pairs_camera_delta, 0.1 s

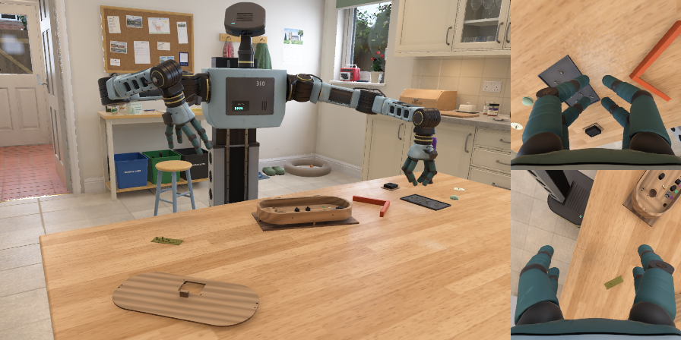R -200 -75 1195, 20 85 48, 76 18 -63, 112, tips 19 -66 131, 19 66 131, -19 66 131, -19 -66 131. L 570 37 1392, -2 96 27, -100 -1 -6, 17, tips 19 16 131, 19 -17 131, -19 -16 131, -19 16 131. Base. Camera 1228, 2 -97 -25

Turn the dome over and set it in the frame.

R: position x=+0 y=+0 z=+0 thumb thumb_x=+0 thumb_y=+0 thumb_z=+0 index index_x=+0 index_y=+0 index_z=+0 middle middle_x=+0 middle_y=+0 middle_z=+0 ring ring_x=+0 ring_y=+0 ring_z=+0 | L: position x=+0 y=+0 z=-1 grip=-1 thumb thumb_x=+0 thumb_y=+0 thumb_z=+0 index index_x=+0 index_y=+0 index_z=+0 middle middle_x=+0 middle_y=+0 middle_z=+0 ring ring_x=+0 ring_y=+0 ring_z=+0 | base forward=-11 left=+51 turn_left=-1.0
